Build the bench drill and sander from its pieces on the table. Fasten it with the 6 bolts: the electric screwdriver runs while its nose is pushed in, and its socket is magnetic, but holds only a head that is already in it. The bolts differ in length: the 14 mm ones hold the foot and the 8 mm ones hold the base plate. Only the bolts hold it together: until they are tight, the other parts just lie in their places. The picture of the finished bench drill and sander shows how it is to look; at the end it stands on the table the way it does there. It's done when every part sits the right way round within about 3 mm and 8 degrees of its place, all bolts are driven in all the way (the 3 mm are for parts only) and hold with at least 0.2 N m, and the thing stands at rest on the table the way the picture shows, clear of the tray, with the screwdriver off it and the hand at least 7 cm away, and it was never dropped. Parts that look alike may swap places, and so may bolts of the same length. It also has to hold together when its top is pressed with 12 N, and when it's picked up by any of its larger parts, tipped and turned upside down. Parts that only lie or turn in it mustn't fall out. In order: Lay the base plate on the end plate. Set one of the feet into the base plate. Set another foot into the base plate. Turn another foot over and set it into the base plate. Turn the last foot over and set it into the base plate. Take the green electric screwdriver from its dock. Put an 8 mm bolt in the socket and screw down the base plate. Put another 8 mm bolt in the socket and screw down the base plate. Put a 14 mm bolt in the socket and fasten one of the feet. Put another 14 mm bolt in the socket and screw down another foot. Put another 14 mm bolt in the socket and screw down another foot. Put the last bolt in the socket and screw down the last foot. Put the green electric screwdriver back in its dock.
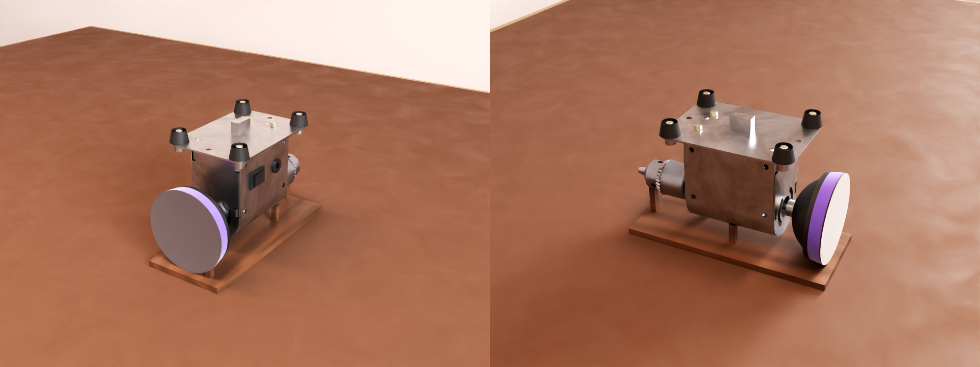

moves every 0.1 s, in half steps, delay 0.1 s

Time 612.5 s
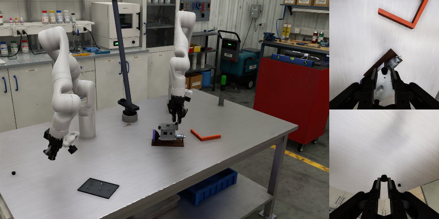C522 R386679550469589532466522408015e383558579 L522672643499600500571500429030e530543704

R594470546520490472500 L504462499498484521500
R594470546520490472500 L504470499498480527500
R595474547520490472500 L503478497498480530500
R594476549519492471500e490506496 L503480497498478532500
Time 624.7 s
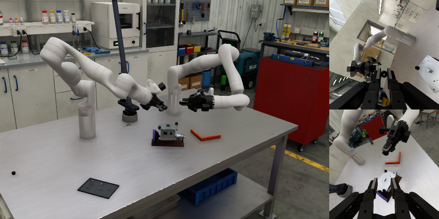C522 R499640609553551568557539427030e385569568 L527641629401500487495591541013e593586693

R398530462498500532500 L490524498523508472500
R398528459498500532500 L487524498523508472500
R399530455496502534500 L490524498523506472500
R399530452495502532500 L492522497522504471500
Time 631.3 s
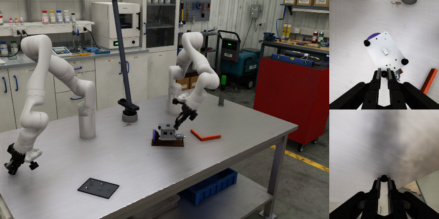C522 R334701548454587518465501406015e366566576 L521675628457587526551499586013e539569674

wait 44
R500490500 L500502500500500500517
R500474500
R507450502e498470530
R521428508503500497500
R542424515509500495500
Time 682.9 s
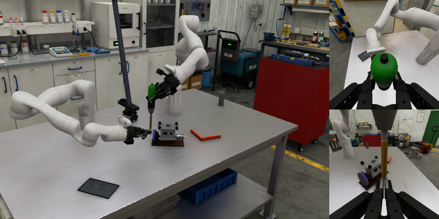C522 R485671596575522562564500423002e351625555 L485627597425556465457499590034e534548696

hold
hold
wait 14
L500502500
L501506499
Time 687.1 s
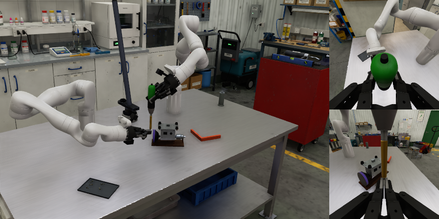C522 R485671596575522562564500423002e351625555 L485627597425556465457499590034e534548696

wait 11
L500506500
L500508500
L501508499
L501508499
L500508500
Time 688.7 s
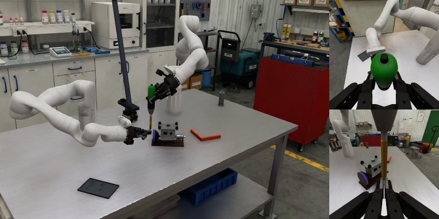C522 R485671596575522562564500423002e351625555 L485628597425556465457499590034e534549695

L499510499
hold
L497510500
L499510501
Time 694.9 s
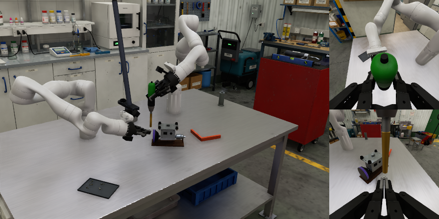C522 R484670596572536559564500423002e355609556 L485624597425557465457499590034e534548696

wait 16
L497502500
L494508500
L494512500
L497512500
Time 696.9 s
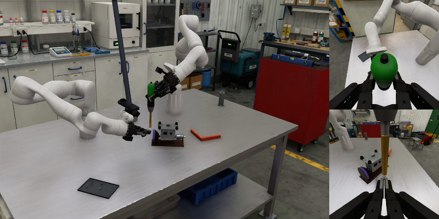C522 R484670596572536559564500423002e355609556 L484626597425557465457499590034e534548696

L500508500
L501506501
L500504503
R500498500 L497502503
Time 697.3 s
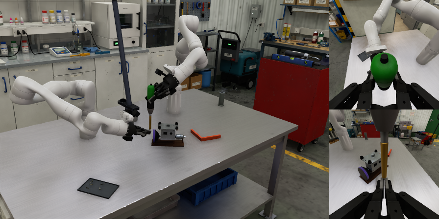C522 R484671596572536559564500423002e355609556 L484627597425557465457500590034e534548695

L496502504
hold
hold
L499502501
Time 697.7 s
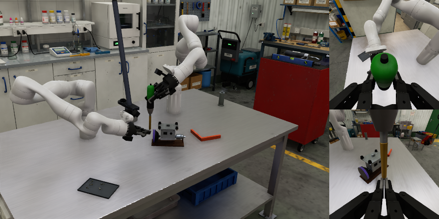C522 R484670596572537559564500423002e355609556 L484627597426557465457500590034e534548696

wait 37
L499498501
L500494500
R500498497497500503500 L500488500
R499500496490500512500 L499486501
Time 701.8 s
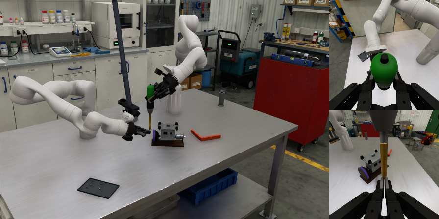C522 R484670596572537559564500423002e355609556 L484627597426557465457500590034e534548696

R499500499488500517500 L500484500
R497502503491500511500 L503482497
L503486497
R500500500 L500492500
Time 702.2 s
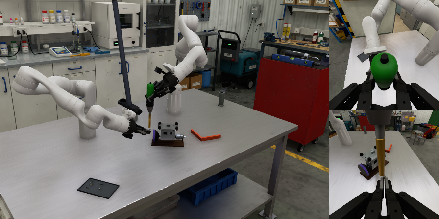C522 R484670596568546556564500423002e359598558 L484625597425557465457499590034e533547697

hold
hold
hold
hold
hold
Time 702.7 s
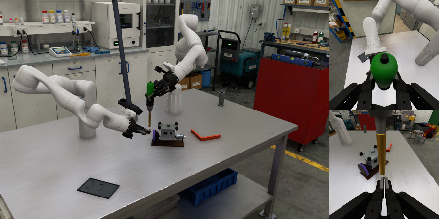C522 R484670596568546556564500423002e359597558 L484624597425557465457499590034e533547697

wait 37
R500500500499500501500
R499498499494500508500
R499498499490500512500
hold
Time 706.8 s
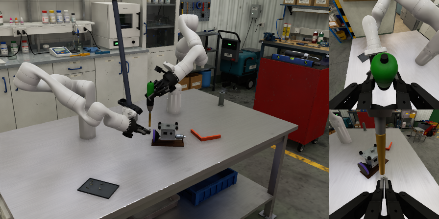C522 R484670595567550555564500423002e360595559 L484624597425557465457499590034e533547697

hold
R499500501
hold
hold
hold
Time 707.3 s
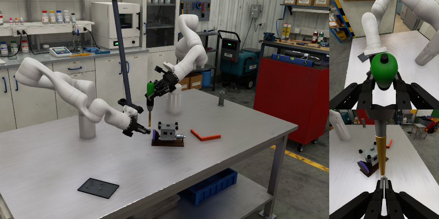C522 R483670596565553554564500423002e362590560 L484624597425557465457499590034e533547697

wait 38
L501500499
L502506496
L503510494
L500512497
R500498500 L500508500
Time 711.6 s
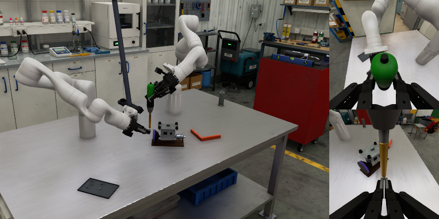C522 R483670595565553554564500423002e362590560 L484626597425557465457499590034e534548696

L500508500
L501506499
L503504494
hold
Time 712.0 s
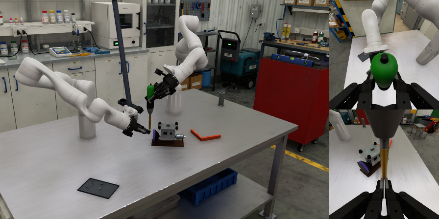C522 R483670595565553554564500423002e362590560 L484627596425557465457499590034e534548695

hold
L501502499
hold
hold
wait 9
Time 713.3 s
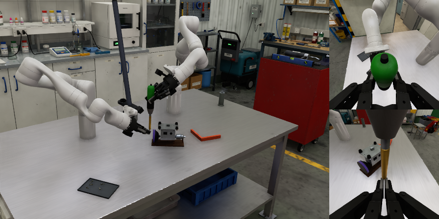C522 R483670595565553554564500423002e362590560 L484627596425557466457498590034e534549694

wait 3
L501500501
L500500506
hold
L498500504
L497502503
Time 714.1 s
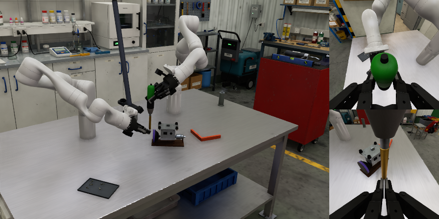C522 R483670596565553554564500423002e362590560 L484627597425556465457499590034e534548695

L494502503
hold
hold
hold
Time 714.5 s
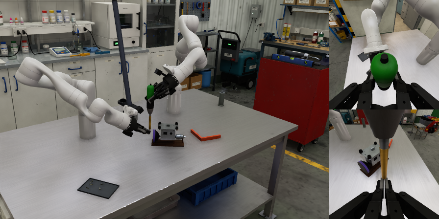C522 R483670596565553554564500423002e362590560 L484627597426557465457500590034e534548696

hold
hold
L499502501
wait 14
L500506497
L500508497
L500510497
L501508499
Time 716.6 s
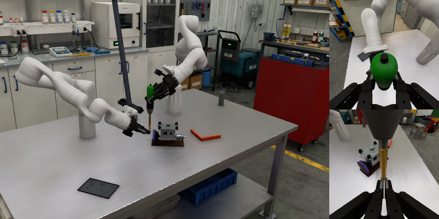C522 R483670595565553554564500423002e362590560 L484628597425557465457500590034e534548695

R500496500 L501508499
L500508500
L499508499
R500498500 L499508499
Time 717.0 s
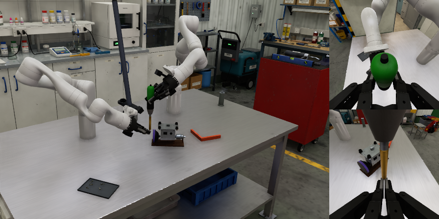C522 R483670595565553554564500423002e362590560 L484629597426557465457500590034e534548695

L496506498
hold
L496506498
L497502500
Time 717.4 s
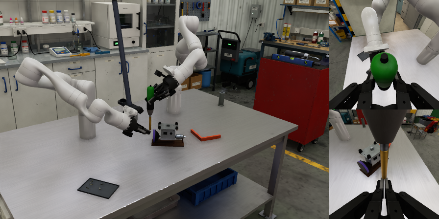C522 R483670595565553554563500423002e362590560 L484629597426557465457499590034e534548695

L500498500
L501494501
hold
hold
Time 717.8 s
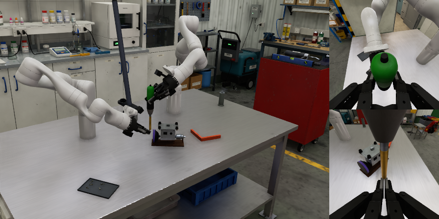C522 R483670596565553554564500423001e362590560 L484628597426557465457499590034e534548695

hold
hold
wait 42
R500500500500500500514
R500500500500500500510 L500498500
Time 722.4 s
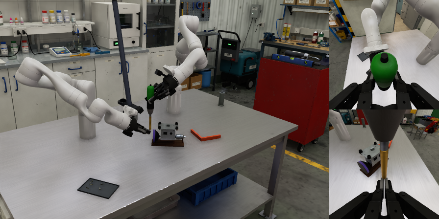C522 R483670596565553554564500423001e362590560 L484628597425557465457499590034e534548695

hold
L499494499
hold
hold
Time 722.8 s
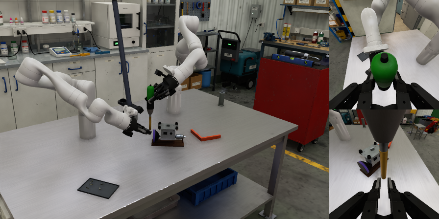C522 R483670595565553554564500423016e362590560 L484628597425557465457499590034e534549695

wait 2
R497500497 L503496503
R485500487 L514488512
R471500472501502501493 L529482525
R457502461507508510500 L547484544
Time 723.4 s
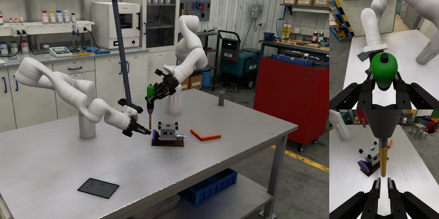C522 R481670594565553554564500423016e359590561 L485627598425557465457499590034e535547698

R454504458512512519500 L559496559
R463504464516516523500 L566506567e518480539
R477502473518520524500 L572510567
R482502478518522527500 L573512574
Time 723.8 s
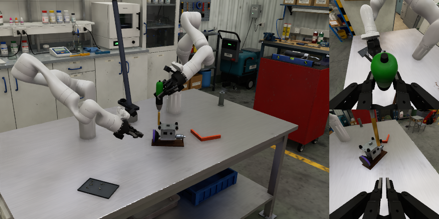C522 R473671586564556553554516418008e358584565 L498626611425556465457500590034e539542706

R483504480516522526500 L573514579
R482504481516522526500 L565518579
R483504480516522526500 L554524568
R486502480516522526500 L533532543
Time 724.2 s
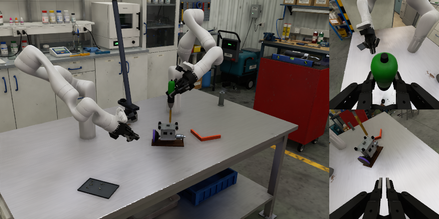C522 R469671582561561550538533413008e361577568 L511629625426556464457500590034e543540713

R486504480515522524500 L512534519500502500500
R486506480515524524500 L501524504
R483506480515526524500
R483504480515526524500 L501498499500500500500
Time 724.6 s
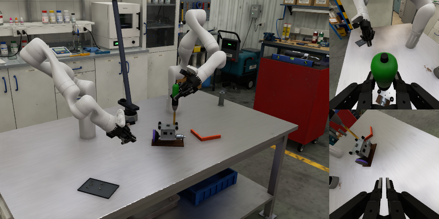C522 R466672577557567547512550414008e368569572 L516636631425556465457500590034e546541712

R482504478515524524500
R485506478514524523500 L500498500
R486506480514526523500
R485506478514528523500
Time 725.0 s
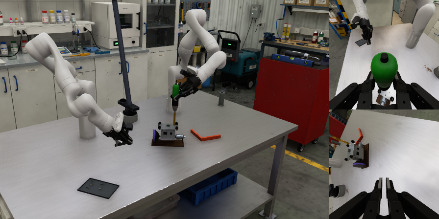C522 R463673573554571545490558419008e372565574 L516635631425556465457500590034e546541712

R483506480514528523500
R485504481512526521500
R486504480512526521500
R486504477512528521500
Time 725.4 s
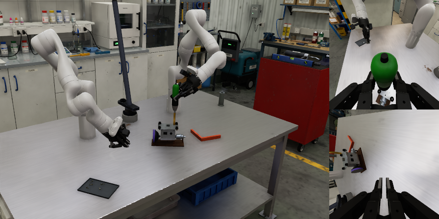C522 R459674569551575542465562430008e377561576 L516635631425556465457500590034e546541712

R485504478512528521500
R485504478511528523500
R485504478509530521500
R483504480511530520500
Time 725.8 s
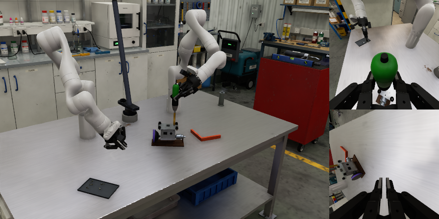C522 R456675564547580538441560446008e383558578 L516635631425556465457500590034e546541712

R482504481511530520500
R485504481508530520500
R483506480508530520500
R483506483509530519500
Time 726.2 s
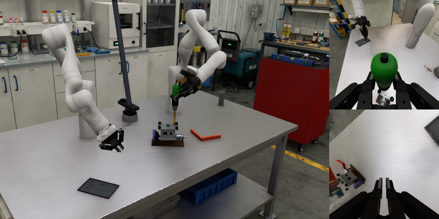C522 R453676560543584534423554466008e387556580 L516635631425556465457500590034e546541712

R485504481509530519500
R485504481508532520500
R482504478508532520500
R485504478507532519500
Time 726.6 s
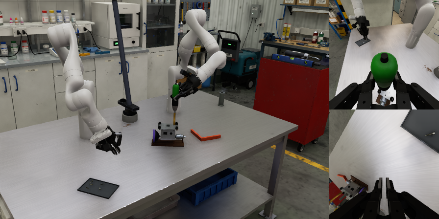C522 R449677556539587531411544489008e392554582 L516635631425556465457500590034e546541712

R485506478507532519500
R485504478507532519500
R484504477507532516500
R488504479505532517500
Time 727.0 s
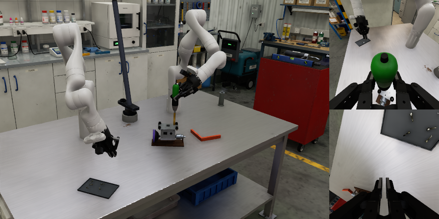C522 R446678551534590527406531513008e397553583 L516635631425556465457500590034e546541712

R486506480505534517500
R486504480504534516500
R482504478504534516500
R486504480504534516500
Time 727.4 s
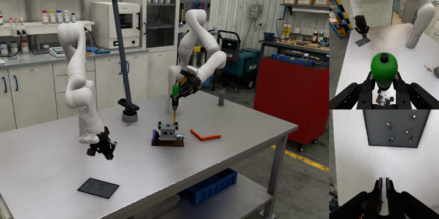C522 R443679547529593523409519538008e401553584 L516635631425556465457500590034e546541712

R485504481504534516500
R485504481503534514500
R485504481503534514500
R485504478503534514500
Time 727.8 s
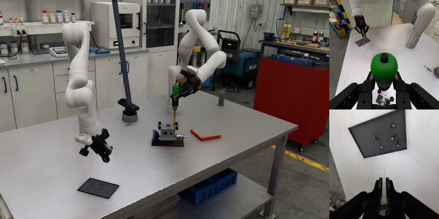C522 R440680542524595519421508560008e406553585 L516635631425556465457500590034e546541712

R485506478503534514500
R485508478503536514500
R486506477501536513500
R485504478500536511500
